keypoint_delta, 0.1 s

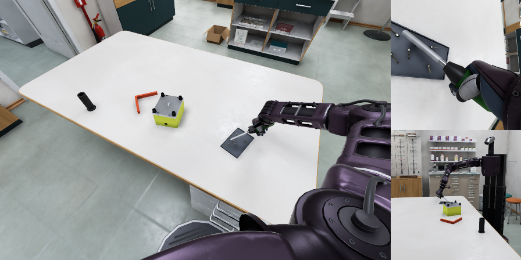R 297 611 422, 33 91 -27, -16 33 93, 0, tips 14 36 100, 18 40 104, 5 30 100, -10 38 102, -24 40 91. Base. Head -18 54. Camera 1418, 0 81 59, 100 0 0

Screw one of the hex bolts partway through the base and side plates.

R501505498499499500499499500t502524488i496471480m501496497r500501500l500498499 B500500500
